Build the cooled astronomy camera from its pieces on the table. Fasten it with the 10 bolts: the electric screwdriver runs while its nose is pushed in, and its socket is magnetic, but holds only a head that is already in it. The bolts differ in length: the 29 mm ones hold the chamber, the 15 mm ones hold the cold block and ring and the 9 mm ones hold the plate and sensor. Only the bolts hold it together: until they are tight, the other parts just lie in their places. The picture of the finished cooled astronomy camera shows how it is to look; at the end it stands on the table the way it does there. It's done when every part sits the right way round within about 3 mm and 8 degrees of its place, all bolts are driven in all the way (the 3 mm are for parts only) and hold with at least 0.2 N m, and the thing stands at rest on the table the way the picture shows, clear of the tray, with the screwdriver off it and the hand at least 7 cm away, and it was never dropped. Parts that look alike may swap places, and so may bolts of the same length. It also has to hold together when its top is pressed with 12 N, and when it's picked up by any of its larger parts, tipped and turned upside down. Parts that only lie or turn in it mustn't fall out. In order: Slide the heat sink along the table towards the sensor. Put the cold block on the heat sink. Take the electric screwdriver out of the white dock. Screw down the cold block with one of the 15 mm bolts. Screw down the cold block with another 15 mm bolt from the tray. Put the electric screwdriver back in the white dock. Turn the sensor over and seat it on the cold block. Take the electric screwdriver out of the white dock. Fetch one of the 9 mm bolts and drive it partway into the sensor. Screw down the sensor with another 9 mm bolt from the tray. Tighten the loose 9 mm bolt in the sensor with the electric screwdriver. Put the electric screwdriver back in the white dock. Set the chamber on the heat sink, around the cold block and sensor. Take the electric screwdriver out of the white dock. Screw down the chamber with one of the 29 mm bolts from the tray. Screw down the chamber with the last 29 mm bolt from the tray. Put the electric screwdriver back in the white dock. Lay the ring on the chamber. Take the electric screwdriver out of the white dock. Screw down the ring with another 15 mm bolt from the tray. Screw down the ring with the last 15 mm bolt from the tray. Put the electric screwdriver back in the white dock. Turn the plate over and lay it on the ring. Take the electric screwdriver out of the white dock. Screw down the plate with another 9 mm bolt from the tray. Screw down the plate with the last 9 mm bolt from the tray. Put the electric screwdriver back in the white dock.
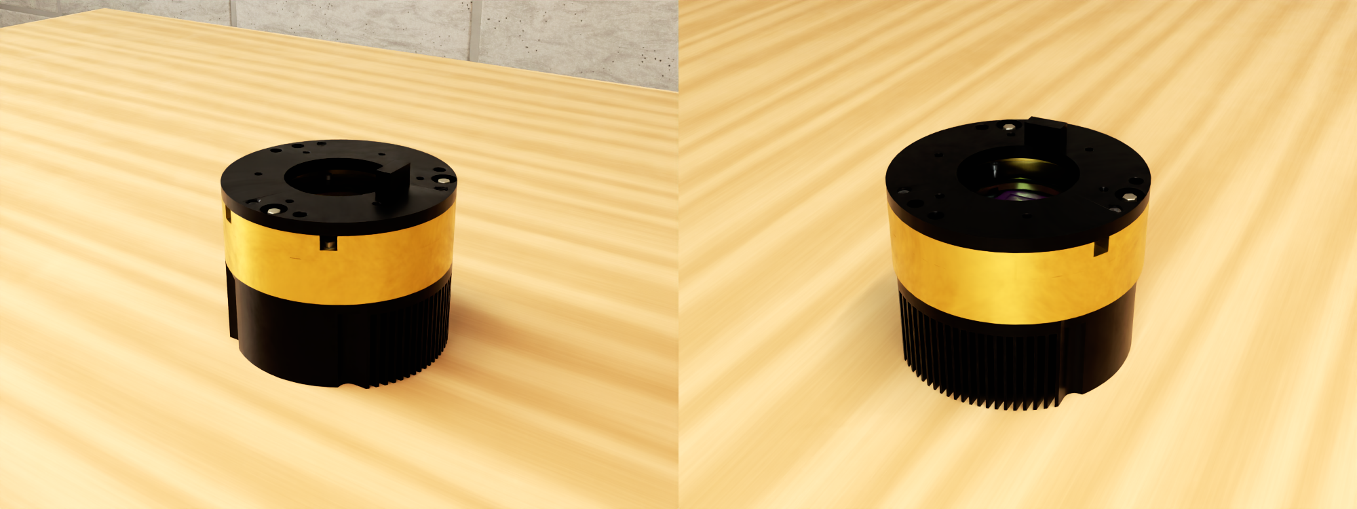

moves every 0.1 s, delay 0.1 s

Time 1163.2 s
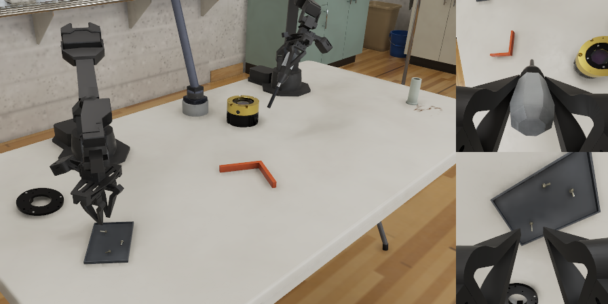C527 R430666487501600500462501408030 L548617632461580455470535589033

R497506501
R499507500
hold
hold
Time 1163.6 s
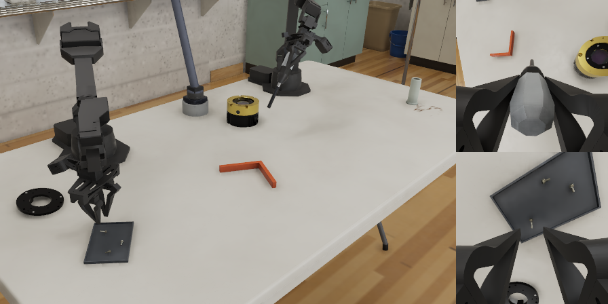C527 R429667487502600500461501408030 L548617632461580455470535589033

R499500499
hold
hold
hold
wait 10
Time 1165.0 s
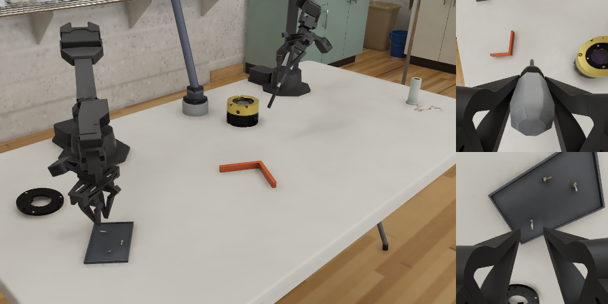C527 R429668487502600500461501408030 L548617632461580455470535589033

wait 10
R500499498499500500480
R499503498499499500500
R499507498
R498511499499498500500
R498512500
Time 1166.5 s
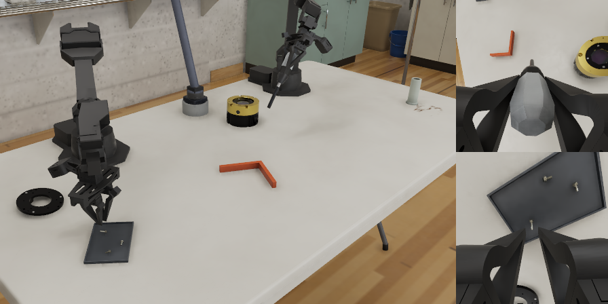C527 R429669487502600500462501408013 L548617632461580455470535589033

R498510499499498500500
R498507499
hold
hold
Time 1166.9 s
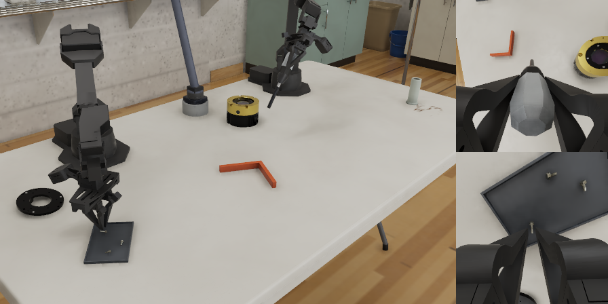C527 R428673487501600500463501407010 L548617632461580455470535589033

hold
R499499498
hold
hold
hold
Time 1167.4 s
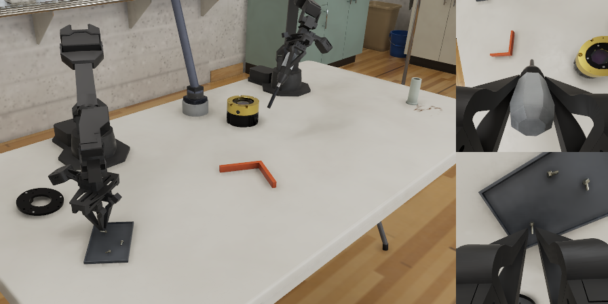C527 R428674488501600500463501407010 L548618632461580455470535589033

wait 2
R499499498
R500501498
R501503499
R501505499
R501505499
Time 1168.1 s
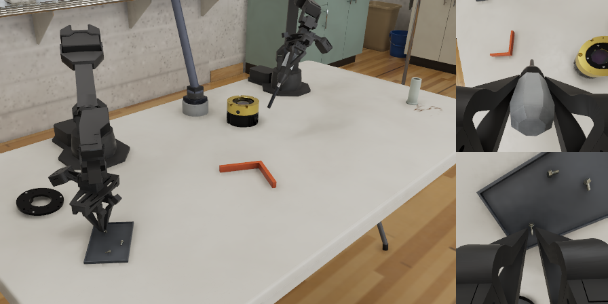C527 R428675487501600500463501407010 L548618632461580455470535589033

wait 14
R501497498
R502492496498500499500
R502489495497500499500
R502488495
R502488495497500499490
hold
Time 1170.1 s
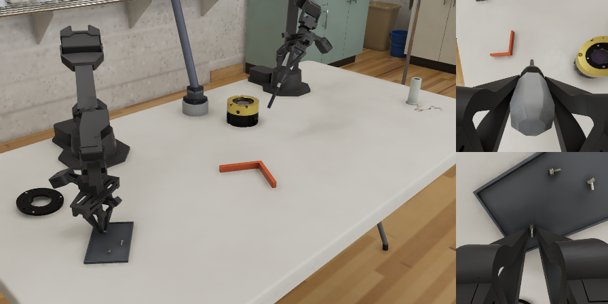C527 R428676487501600500463501407010 L548618632461580455470535589033

hold
hold
hold
hold
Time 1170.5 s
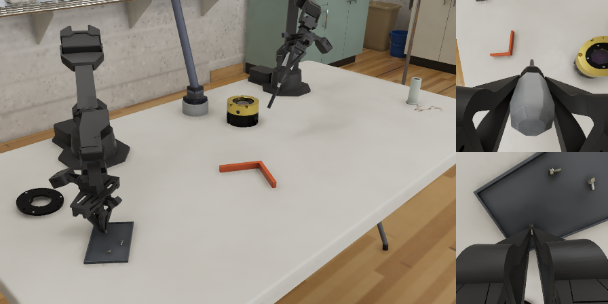C527 R428676488501600500463501407002 L548618632461580455470535589033

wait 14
R502487494
R504477494496500499500
R506466493495499498500
R511458494494498497500
R518454495494497496500
R530460499494494494500
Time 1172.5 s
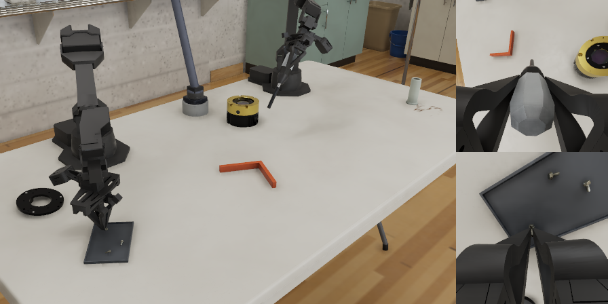C527 R429673488502600500464501407002 L548618632461580455470535589033

R542468504495491492500
R556480509496488491500
R565488514497486490500
R569489516497485489500
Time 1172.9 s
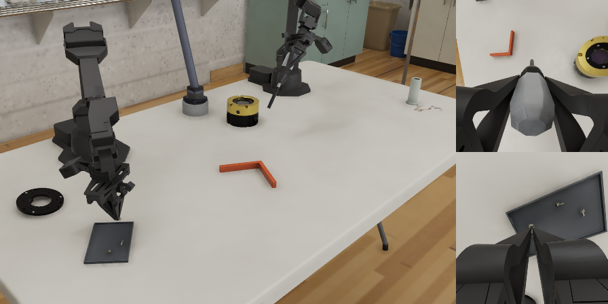C527 R439668490507600500471502404002 L548618632461580455470535589033

R570489518498485488500
R570490519498486488500
R570493521499486488500
R570493525499486488500
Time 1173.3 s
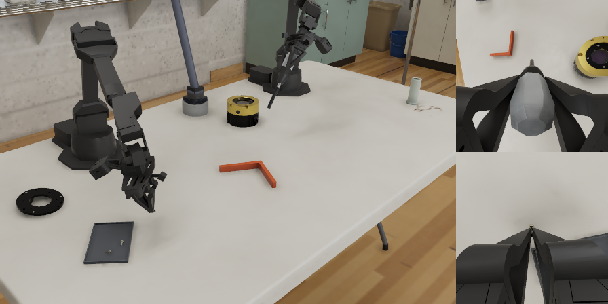C527 R459666496518598502487505401002 L548618632461580455470535589033

R569492529499485488500
R568490533499485488500
R566488537499486488500
R562488539500487488500
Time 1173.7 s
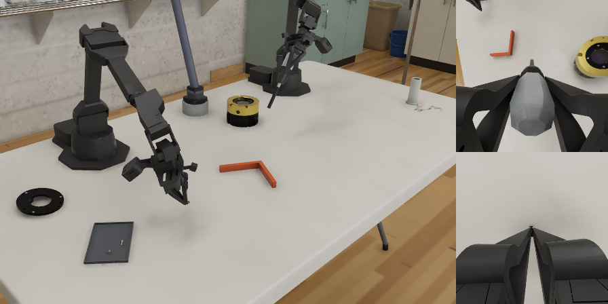C527 R479666506528596507503506400002 L548618632461581455470535589033

R559488541500487489500
R560487544501487489500
R562486547501487489500
R561486551501486488500
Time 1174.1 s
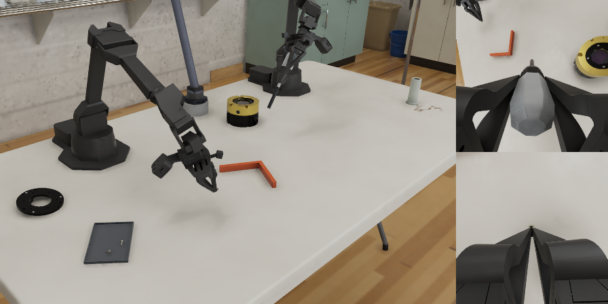C527 R497664519537592513518507402002 L548618632461581455470535589033

R558486552501486488500
R553485553502487488500
R549485553502488489500
R545484556502488489500
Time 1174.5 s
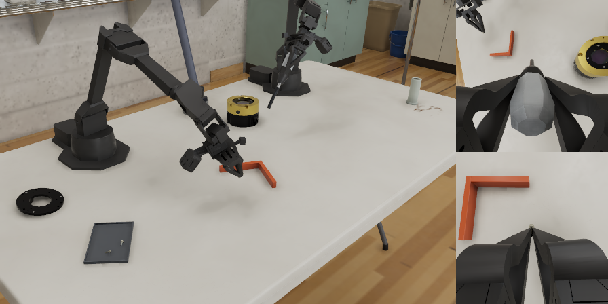C527 R513662535544587521533507406002 L548618632461581455470535589033

R541484560503488489500
R539483564503488489500
R538482566504488489500
R536481568504488489500
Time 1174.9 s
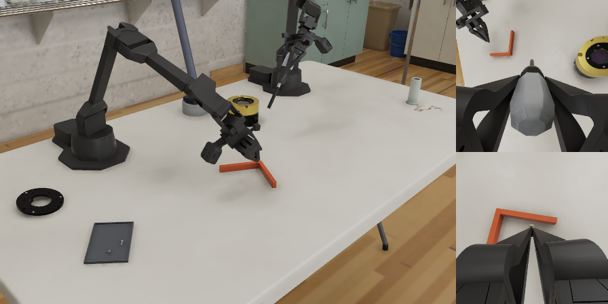C527 R525659553548582531545507411002 L548618632461581455470535589033

R534482569504488489500
R530482567504488490500
R527483566504489490500
R524482566504490490500
